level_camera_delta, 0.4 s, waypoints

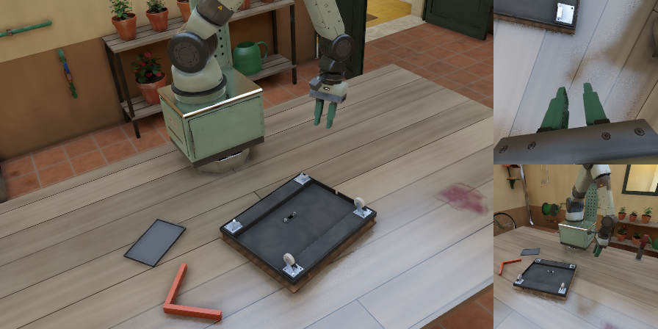R 160 725 1190, -17 97 -16, -89 -8 45, 26. Camera 869, -5 58 81, 100 9 0

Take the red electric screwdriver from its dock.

R537462580510471499507
